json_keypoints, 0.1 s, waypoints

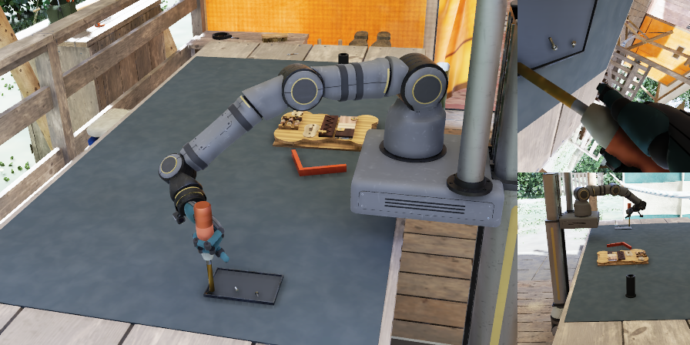R 434 417 117, 3 91 -40, -100 1 -5, 0, tips 58 79 65, 17 26 67, 4 21 56. Base. Camera 26 1379 831, 25 -85 -46, -96 -26 -4
{"arm": {"points": [430.3, 307.1, 165.5, 444.1, 416.8, 117.8, 424.1, 417.0, 116.7], "thumb": [57.9, 78.9, 65.4], "index": [17.3, 26.0, 67.2], "middle": [4.0, 21.3, 56.0]}, "base": [0.0, 0.0, 0.000]}

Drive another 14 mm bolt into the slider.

{"arm": {"points": [429.7, 308.5, 165.7, 445.4, 418.5, 119.2, 425.4, 419.0, 118.1], "thumb": [54.3, 79.8, 67.5], "index": [18.2, 25.0, 60.1], "middle": [4.6, 24.7, 50.7]}}
